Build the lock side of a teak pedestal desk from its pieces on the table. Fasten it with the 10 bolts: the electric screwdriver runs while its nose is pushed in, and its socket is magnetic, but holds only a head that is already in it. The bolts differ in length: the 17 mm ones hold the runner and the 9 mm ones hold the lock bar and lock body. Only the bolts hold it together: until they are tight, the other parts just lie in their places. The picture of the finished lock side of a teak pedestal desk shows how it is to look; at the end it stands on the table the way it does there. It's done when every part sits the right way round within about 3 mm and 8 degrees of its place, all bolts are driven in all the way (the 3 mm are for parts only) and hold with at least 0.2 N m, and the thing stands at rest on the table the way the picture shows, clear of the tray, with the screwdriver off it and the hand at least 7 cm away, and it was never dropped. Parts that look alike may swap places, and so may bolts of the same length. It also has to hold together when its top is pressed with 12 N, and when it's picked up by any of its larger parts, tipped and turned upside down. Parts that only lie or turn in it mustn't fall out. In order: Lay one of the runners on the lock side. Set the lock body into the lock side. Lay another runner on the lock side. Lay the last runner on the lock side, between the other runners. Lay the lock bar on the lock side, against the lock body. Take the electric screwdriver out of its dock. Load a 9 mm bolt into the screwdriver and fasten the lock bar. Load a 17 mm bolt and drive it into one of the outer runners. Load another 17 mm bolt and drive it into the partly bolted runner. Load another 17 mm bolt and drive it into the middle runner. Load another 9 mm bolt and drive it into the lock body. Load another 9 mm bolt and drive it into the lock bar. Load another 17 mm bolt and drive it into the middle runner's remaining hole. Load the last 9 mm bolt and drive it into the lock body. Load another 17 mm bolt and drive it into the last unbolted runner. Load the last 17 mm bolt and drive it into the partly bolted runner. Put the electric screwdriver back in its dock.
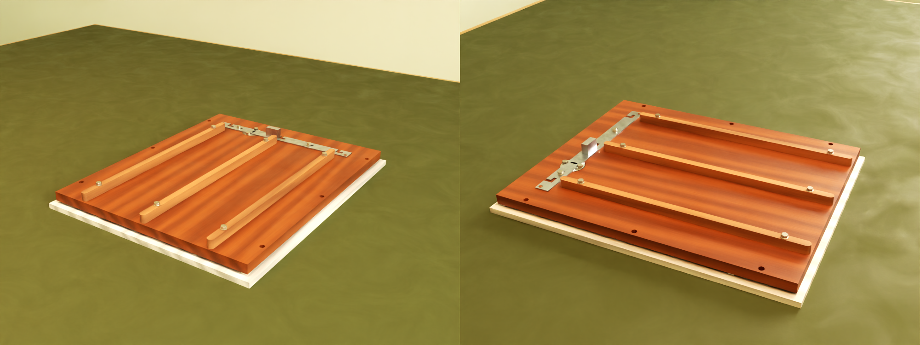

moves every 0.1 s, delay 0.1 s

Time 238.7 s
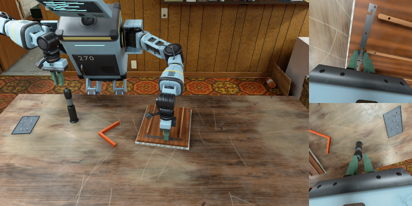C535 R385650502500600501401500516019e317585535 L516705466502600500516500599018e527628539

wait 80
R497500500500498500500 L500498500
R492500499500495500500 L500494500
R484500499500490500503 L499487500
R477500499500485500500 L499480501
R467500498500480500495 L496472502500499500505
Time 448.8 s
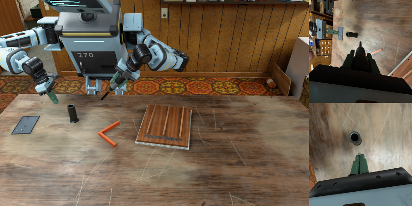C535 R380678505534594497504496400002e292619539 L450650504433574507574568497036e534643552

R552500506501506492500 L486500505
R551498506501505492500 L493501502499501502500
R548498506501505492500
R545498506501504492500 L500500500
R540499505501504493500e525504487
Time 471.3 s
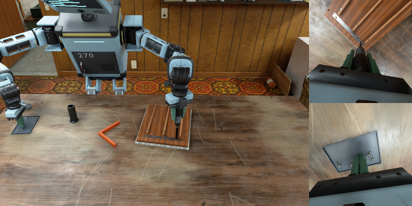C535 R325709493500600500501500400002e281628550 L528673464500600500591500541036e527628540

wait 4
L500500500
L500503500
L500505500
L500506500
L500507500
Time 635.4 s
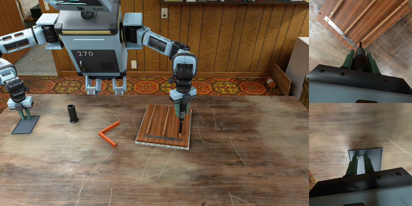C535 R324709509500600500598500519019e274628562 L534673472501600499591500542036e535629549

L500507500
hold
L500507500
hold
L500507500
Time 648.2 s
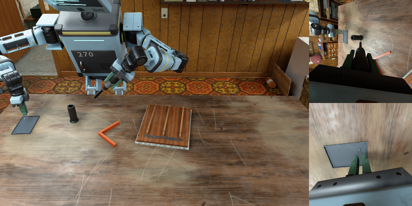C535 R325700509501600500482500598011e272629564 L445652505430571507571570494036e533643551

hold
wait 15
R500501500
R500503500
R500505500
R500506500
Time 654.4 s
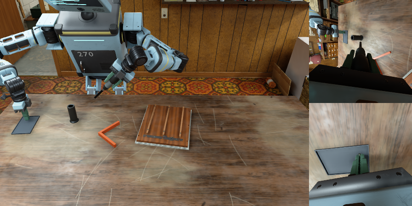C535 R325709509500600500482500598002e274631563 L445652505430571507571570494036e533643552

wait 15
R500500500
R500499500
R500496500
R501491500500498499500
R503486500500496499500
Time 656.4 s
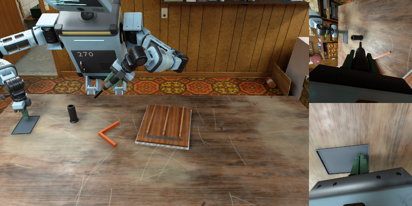C535 R325707509501600500481500598002e273631563 L445652505430571507571570494036e533643552

R507477499500490498500
R510468499499484497500
R515464500498478495500
R518462501498474494500
R520457501497470493500
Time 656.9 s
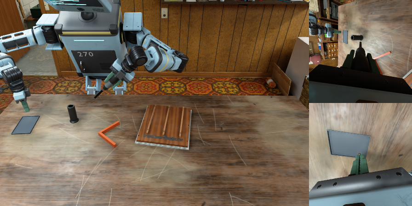C535 R332688509509600499445506584002e272626564 L445652505430571507571570494036e533643552

R522453500496467493500e500485497
R525454499494466493500 Le501498501
R528459499494466493500
R532469499493468493500
R536481500493470493500
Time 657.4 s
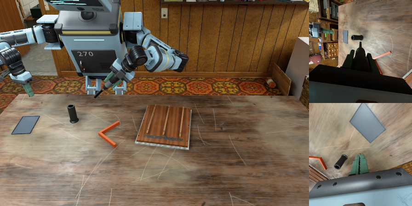C535 R346668509522597497411522540002e274619560 L445652505430571507571570494036e534642552

R544488500491469493500
R550494499490468493500
R551498499489469494500
R549499499488471494500
R550499500487471493500
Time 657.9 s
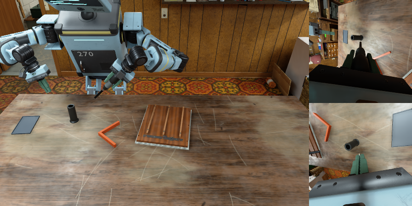C535 R372664509536593496408534479002e284622547 L445652505430571507571570494036e534642552

R552498501486470493500e525505476
R553499501485469494500
R553499500484469494500
R549502500484472494500
R545506499484474494500e526509483
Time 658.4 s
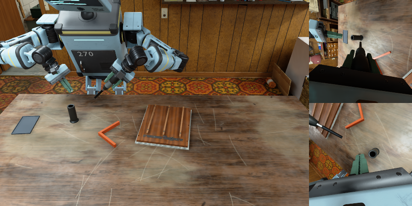C535 R400664509549587495441529425002e300626534 L445652505430571507571570494036e534642552

R541514499483473494500
R537521499482473494500
R528525500484477495500
R518524500487482496500
R509519500490488497500
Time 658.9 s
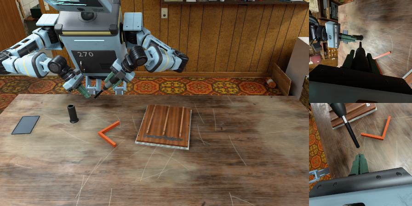C535 R418676509560580494485504401002e310635529 L445652505430571507571570494036e534642552

R505514501493492498500
R502508501
hold
R500500500500500500500
hold
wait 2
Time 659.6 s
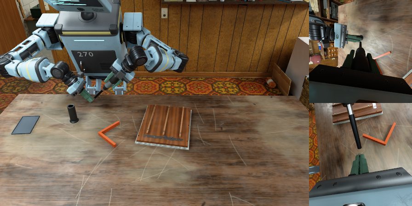C535 R419679509561579494490500401002e310638530 L445652505430571507571570494036e534642552

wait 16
R501498499
R503496497
R505494496
R505493497
R504494499
R503496500
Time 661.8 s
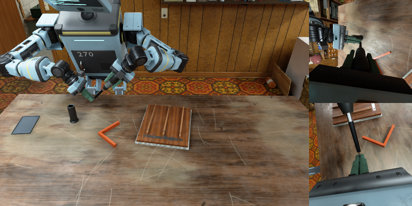C535 R421676508561579494490500401002e312636528 L445652505430571507571570494036e534642552

R503497499
R503497499
R503496500
R503496500
R504495501
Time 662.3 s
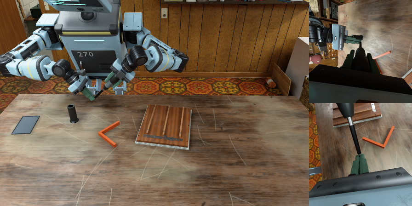C535 R422675508561579494490500401002e314636528 L445651505430571507571570494036e534642552

R505495501
R505495500
R505496499
R504496499
R503496499
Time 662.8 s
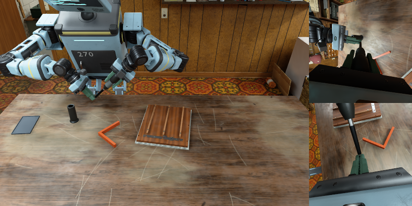C535 R423674507560580494490500401002e315635527 L445651505430571506571570494036e534642552

hold
R502496501
R500498501e497498501
R498500501
R499501501
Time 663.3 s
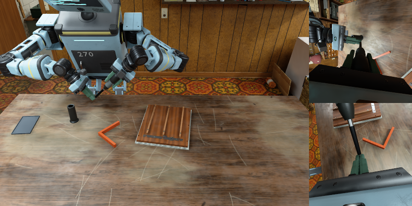C535 R423674507561579494490500401002e314635528 L445651505430571507571570494036e534642552

hold
hold
hold
hold
hold
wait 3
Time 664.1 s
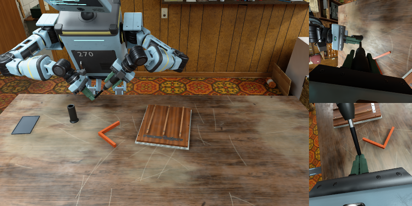C535 R422675508561579494490500401001e314635528 L445651505430571507571570494036e534642552

hold
hold
hold
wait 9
R501500500500500499514
R501500500500500499506
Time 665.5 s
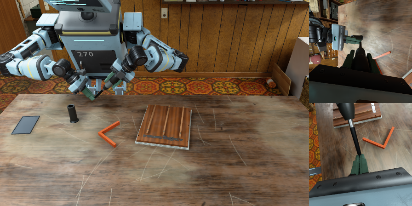C535 R422675508561579494490500401005e314635528 L445651505430571507571570494036e534642552

R500499500500500500505
R499500500
hold
R497502500 L503498500
R492503500 L506495500
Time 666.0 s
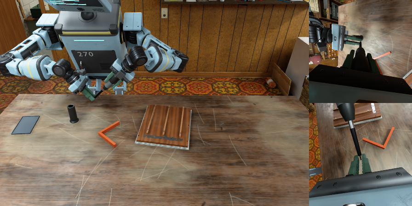C535 R422675508561579494490500401009e313635528 L445651505430571507571570494036e534642552

R484503501500500500503 L512493500500500499500
R475502502 L519494502501499497500
R467501501 L529497504502497494500
R462499500 L538499507502496492500
R457497500e465493523 L545502509503495490500
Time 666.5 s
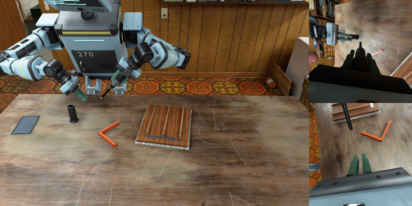C535 R405675508562579494490500401012e300636535 L461650507437578506578563499036e539638558

R453496500 L549507511504494488500
R457495500 L550509512503493487500
R466497501 L548509511503493488500
R475498501 L550508510503493488500
R483499500 L552507510503493487500
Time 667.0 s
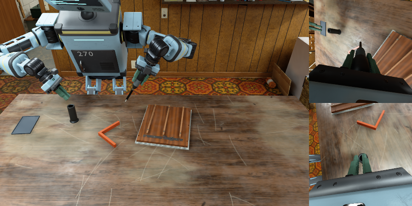C535 R386674508562579494490500401012e285633548 L488654513456590504589543513036e549630573

R491498500 L553507510502492487500
R497499500 L553507511501492487500
L551507511501492487500
L548507509501492488500
L548506509501492488500
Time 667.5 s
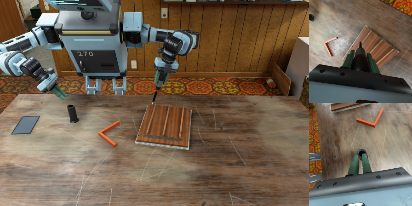C535 R385673508562579494490500401012e284632549 L513658519476597501594523527036e554622588

L551506511501492488500
L551506511500493488500
L546508509499493489500
L536509506499494491500
L525509504500496494500e500497509
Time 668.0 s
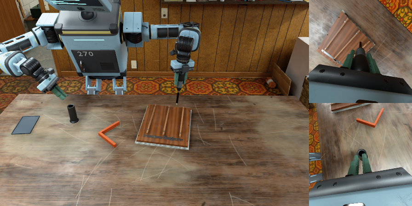C535 R385673508562579494490500401012e284632549 L540663524497600499592503540036e555614600

Re499498500 L514507502500498496500
L506506501500499498500e500501502
L502503501
hold
hold
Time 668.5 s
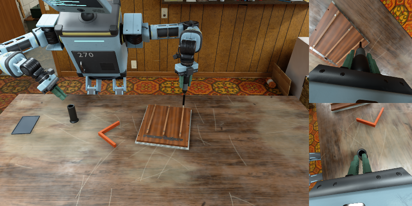C535 R385673508562579494490500401012e283633549 L542666524500600499591500541036e555614601

hold
hold
hold
hold
hold
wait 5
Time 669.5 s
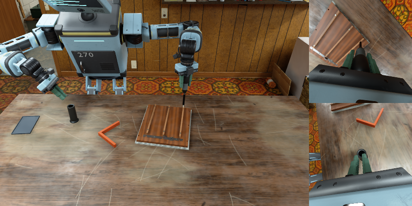C535 R385673508561579494490500401012e283633549 L542666524500600499591500541036e555614601

hold
hold
hold
hold
hold
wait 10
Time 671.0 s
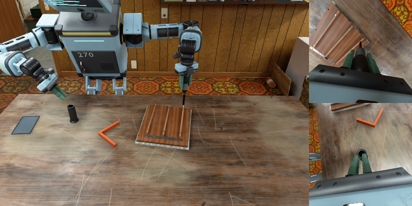C535 R385673508561579494490500401012e283633549 L542666524500600499591500541036e555614601

hold
L500500500
L500501500
L500502500
L500504500
L500505500
L500503500
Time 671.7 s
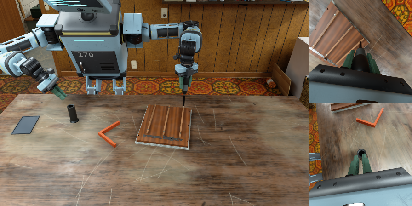C535 R385673508561579494490500401012e283633549 L542668524500600499591500541036e555614601

L500502500
hold
L500500500
L501500500
hold
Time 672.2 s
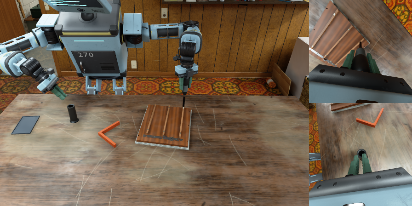C535 R385673508561579494490500401012e283633549 L543669524500600499591500541036e555614601

L500500501
L499500501
hold
hold
L500500500
L500501500
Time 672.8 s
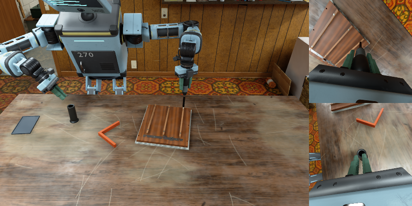C535 R385673508561579494490500401012e283633549 L542669525500600499591500541036e555614601

L500501500
L500502500
L499502500
L499502500
L500501499
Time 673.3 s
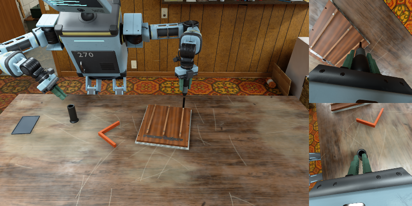C535 R385673508561579494490500401012e283633549 L542671524500600499591500541036e555614601

hold
hold
L500500501
L500500502
hold
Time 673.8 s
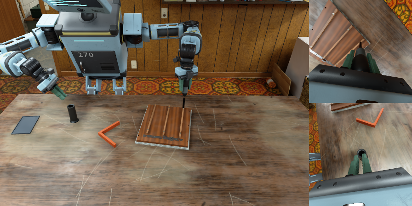C535 R385673508562579494490500401012e283633549 L542671525500600499591501541036e555614601

L499500501
L499501500
L499501499
L500501499
hold
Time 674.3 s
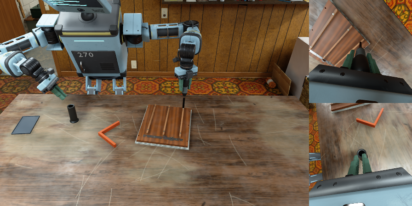C535 R385673508562579494490500401012e283633549 L542671524500600499591500541036e555614601

hold
hold
L500502500
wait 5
L500502500
L500504499
L500505499
hold
L500504501
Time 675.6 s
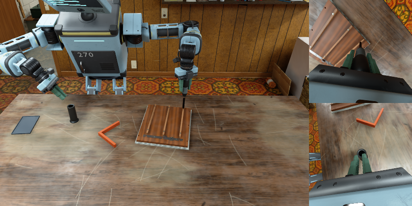C535 R384673508562579494490500401012e283633549 L542672524500600499591500541036e555614601

L499505501
L499505501
L498505500
L499505500
L499505499
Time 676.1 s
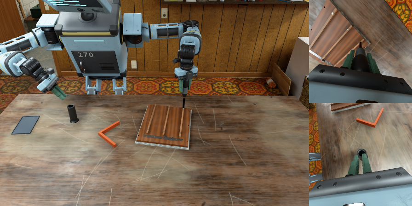C535 R384673508562579494490500401012e283633549 L542672524501600499591500541036e555614601

L500505499
L500506500
hold
L500506501
L499506501
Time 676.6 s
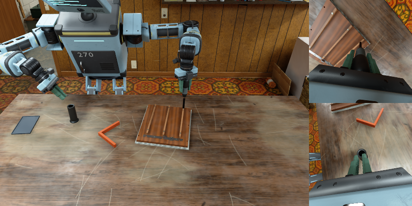C535 R384673508562579494490500401012e283633549 L542673524501600499591500541036e555614601

hold
L499506500
hold
hold
L500506500
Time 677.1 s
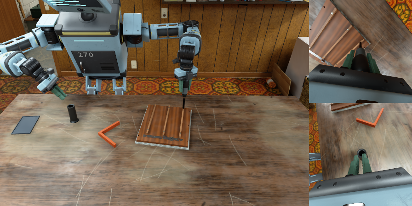C535 R384673508562579494490500401012e283633549 L542673524501600499591500541036e555614601

hold
L499506500
L499506500
hold
hold
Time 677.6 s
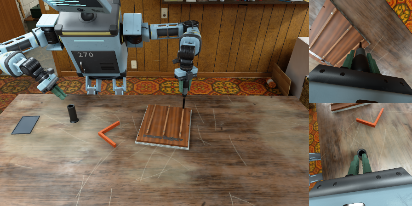C535 R384673508562579494490500401012e283633549 L542673524501600499591500541036e555614601

L500506500
hold
L499507500
L499506500
hold
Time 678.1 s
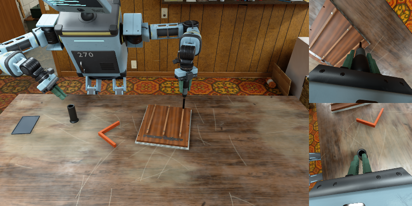C535 R384673508562579494490500401012e283633549 L542673524501600499591500541036e555614601

hold
L499506500
hold
L500507500
hold
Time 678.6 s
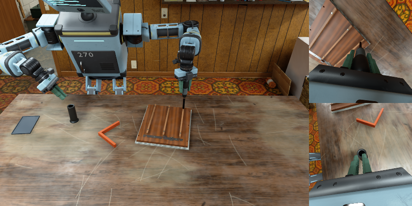C535 R384673508562579494490500401012e283633549 L542673524501600499591500541036e555614601

L499506500
L499506500
hold
hold
L500506500
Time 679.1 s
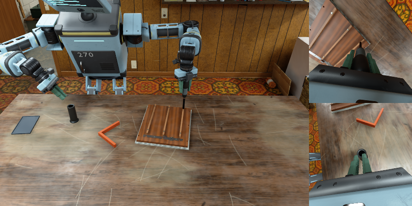C535 R384673508562579494490500401012e283633549 L542673524501600499591500541036e555614601

L499507500
hold
L499506500
hold
L500506500
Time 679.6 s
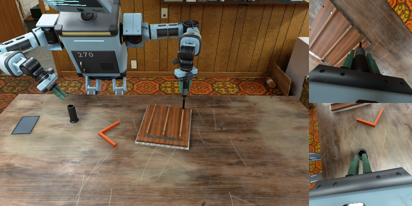C535 R384673508562579494490500401012e283633549 L542674524501600499591500541036e555614601

hold
L499507500
hold
hold
hold
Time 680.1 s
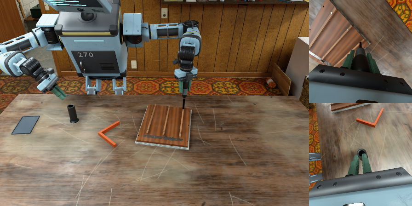C535 R384673508562579494490500401012e283633549 L542674524501600499591500541036e555614601

hold
hold
hold
hold
hold
